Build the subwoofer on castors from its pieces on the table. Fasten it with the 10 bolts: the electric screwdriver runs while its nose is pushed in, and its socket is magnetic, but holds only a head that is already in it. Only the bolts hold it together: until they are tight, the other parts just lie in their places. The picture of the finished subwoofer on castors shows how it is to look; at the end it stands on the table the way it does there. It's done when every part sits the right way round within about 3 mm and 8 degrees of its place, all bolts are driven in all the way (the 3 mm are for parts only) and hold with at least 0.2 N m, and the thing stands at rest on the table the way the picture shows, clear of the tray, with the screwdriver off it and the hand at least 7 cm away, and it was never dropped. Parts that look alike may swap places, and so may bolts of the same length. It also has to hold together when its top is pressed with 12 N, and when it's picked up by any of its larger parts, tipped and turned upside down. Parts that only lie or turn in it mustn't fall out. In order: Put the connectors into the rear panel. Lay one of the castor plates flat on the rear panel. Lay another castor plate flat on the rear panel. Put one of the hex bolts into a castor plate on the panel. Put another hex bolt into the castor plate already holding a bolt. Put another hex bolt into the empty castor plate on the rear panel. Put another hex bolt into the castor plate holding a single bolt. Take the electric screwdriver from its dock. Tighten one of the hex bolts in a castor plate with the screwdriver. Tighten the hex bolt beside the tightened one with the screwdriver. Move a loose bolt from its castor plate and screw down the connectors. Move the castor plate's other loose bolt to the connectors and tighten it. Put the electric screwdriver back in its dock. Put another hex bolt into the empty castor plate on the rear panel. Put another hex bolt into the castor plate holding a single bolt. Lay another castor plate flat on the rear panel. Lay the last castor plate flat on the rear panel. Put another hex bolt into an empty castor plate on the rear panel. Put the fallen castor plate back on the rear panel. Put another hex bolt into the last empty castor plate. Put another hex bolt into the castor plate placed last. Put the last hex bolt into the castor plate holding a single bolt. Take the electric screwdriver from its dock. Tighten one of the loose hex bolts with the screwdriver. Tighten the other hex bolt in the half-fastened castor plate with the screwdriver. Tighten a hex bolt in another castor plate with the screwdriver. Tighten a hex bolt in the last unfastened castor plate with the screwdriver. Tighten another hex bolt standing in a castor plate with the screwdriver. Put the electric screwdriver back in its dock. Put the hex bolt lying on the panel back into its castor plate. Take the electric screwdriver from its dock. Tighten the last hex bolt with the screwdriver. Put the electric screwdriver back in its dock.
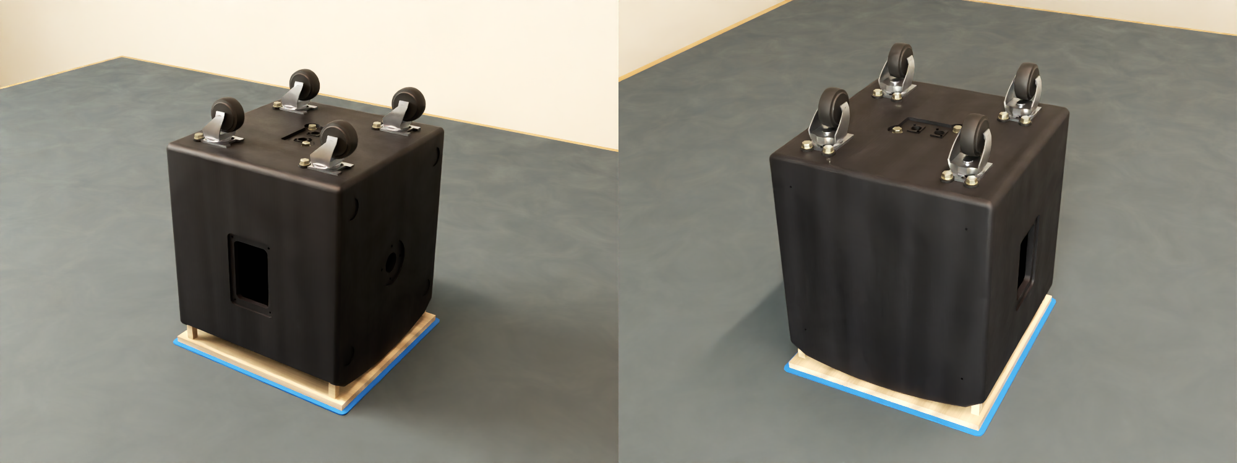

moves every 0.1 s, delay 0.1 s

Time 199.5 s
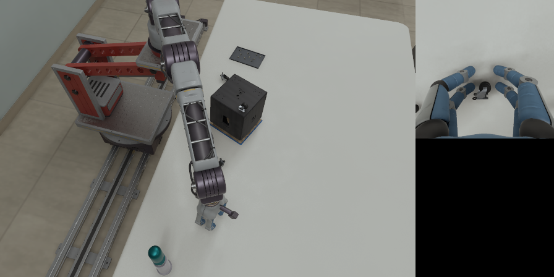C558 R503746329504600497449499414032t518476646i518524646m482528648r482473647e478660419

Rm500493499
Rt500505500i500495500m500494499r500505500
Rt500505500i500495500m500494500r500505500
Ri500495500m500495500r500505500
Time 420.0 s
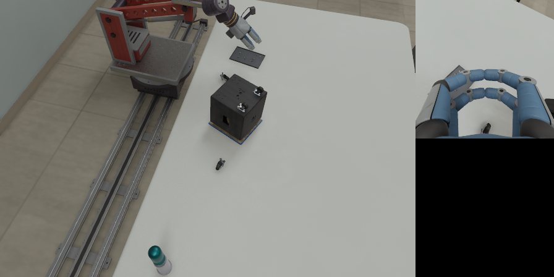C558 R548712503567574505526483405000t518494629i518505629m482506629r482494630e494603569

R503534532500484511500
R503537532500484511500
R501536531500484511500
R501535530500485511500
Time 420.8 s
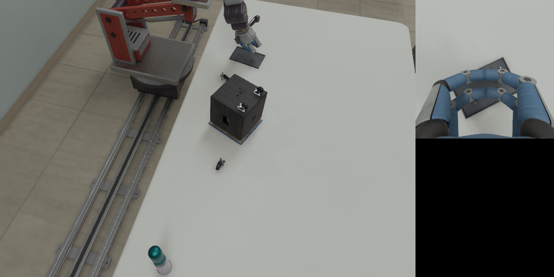C558 R548740529534590527566497425000t518494629i518505629m482506629r482494630e507608566

R500520509500495503500
R501514504500498502500
R500509501
R500505499
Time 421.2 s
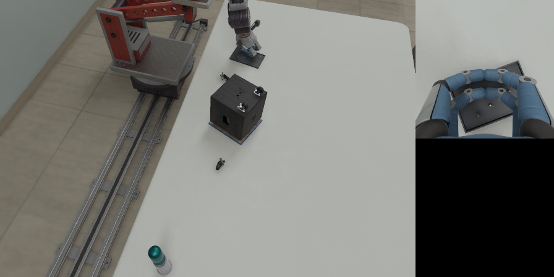C558 R548748532529591529571500429000t518494629i518505629m482506629r482494630e511612564

R500503500
hold
hold
hold
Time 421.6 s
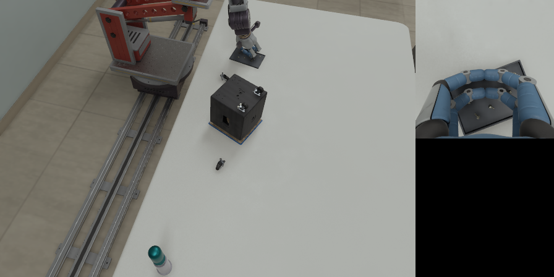C558 R548749532529592529570500429000t518494629i518505629m482506629r482494630e511613563

hold
hold
hold
hold
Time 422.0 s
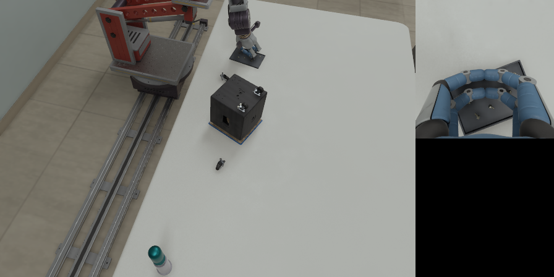C558 R548749532529592529570500429000t518494629i518505629m482506629r482494630e511613563

Ri500499500m500498499r500502499
Rt500497501i500502501m500501500r500499500
Rt500494502i500506502m500505501r500494501
Rt500493501i500508501m500506501r500493500
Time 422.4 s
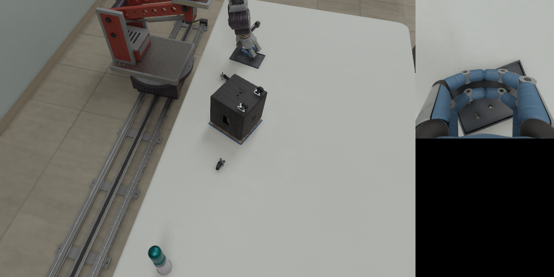C558 R548749532529592529570500429000t518493630i518506629m482507630r482493630e511613563

Ri500506501m500506501r500494501
Rt500498500
hold
hold
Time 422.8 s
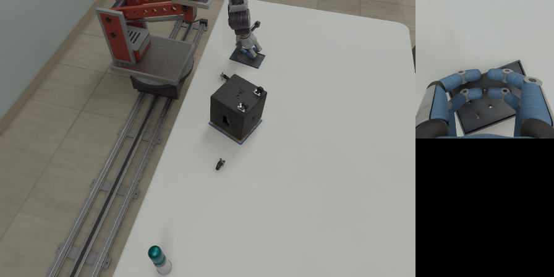C558 R548749532529592528570500429010t518487630i518512630m482513630r482487630e511613563

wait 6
Rm500501501
hold
R500499500
R500498500t500499500i500501500m500502501r500498501
R500496500t500496500i500505500m500505500r500495500
R500495500500499500500t500492500i500508500m500507500r500492500
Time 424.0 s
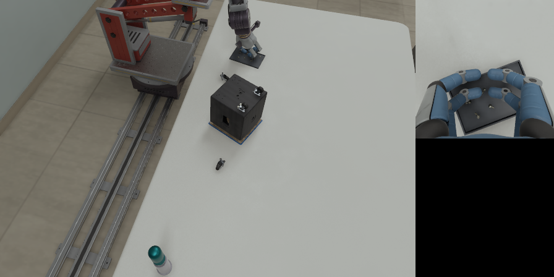C558 R548748532529592528570500429010t518487631i518513630m482514631r482487631e511613564

R499493499499497500500t500490500i500511500m500510499r500490499
R499492497498495500500t500489500i500512500m500511500r500489500
R499491496497493501500t500489500i500512500m500512500r500489500
R500492496496492501500t500489504i500512504m500512504r500488504
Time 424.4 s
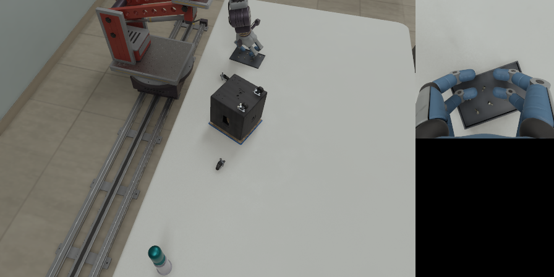C558 R548746532527592528573499432031t518476631i518523631m482523631r482477631e511611565

R500492494495489501500t500489508i500512508m500512508r500488508
R499492492494485502500t500489512i500510511m500508510r500488512
R499493492494484502500t500489512i500508511m500511512r500489512
R499495493494484502500t500489508i500509508m500511508r500489508
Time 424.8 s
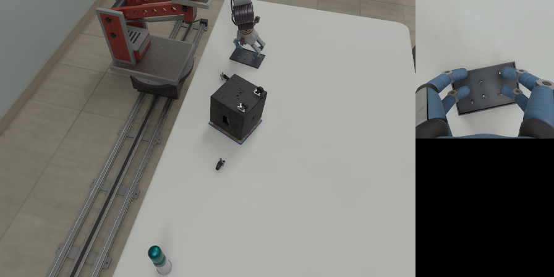C558 R547742529521594526583496445060t518462639i518538638m482538638r482462638e512609567

R499495493493483502500t500489504i500512505m500512505r500490504
R500494492492482502500t500489501i500513502m500511502r500489501
R500493492493483502500t500489500i500513501m500511501r500489501
R500494492493484502500t500489500i500512500m500512500r500488500
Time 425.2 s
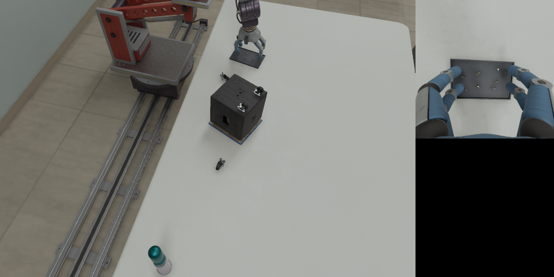C558 R547740526513597520594494467087t519448647i518551646m482551647r482449647e513608569

R499494492493483502500t500489500i500512500m500512500r500489500
R499495493493482502500t500490500i500511500m500512500r500489500
R500496493493483502500t500491500i500511500m500511500r500489500
R500496494493484502500t500493500i500508500m500508500r500492500
